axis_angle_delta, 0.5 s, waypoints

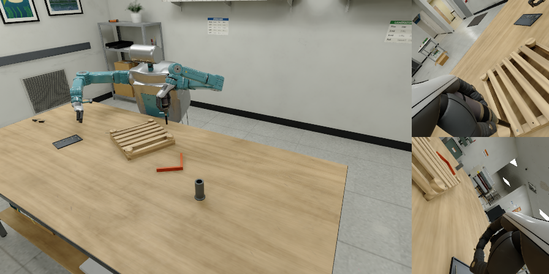R 645 -249 90, 39 11 -91, 61 71 35, 0, tips 18 39 106, 20 52 107, 7 45 63. L 526 295 217, -6 5 -100, -92 38 8, 25, tips 19 -26 124, 23 -67 124, 6 -66 123. Base. Camera 1680 975 761, -82 -31 -49, -34 94 -2

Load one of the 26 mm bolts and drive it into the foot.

right position: -7.6 2.3 1.3; rotation: -0.39 -0.26 0.88 37.2; thumb: 0.1 0.3 -0.1; index: 0.0 -0.3 -0.2; middle: 0.0 0.0 0.0
left position: 0.5 -5.5 1.3; rotation: -0.70 0.69 -0.18 6.4; gripper: 1.0; thumb: 0.1 -3.1 -1.2; index: -0.2 1.6 -0.5; middle: 0.0 1.6 -0.9
